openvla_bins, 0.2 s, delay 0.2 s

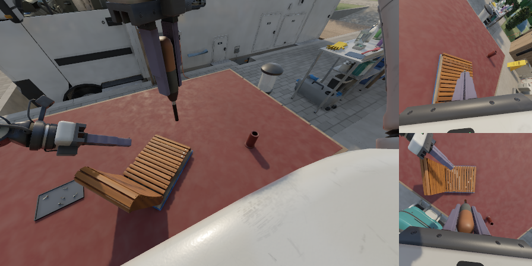R -66 -110 303, 0 64 77, 51 -66 55, 33. L -247 33 454, 67 14 73, 74 -26 -63, 2. Base. Head -25 50. Camera 548, 0 -64 -77

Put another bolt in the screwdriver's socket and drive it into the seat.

128 128 128 128 128 128 0 161 118 120 172 140 149 0 128 128 128 128 128
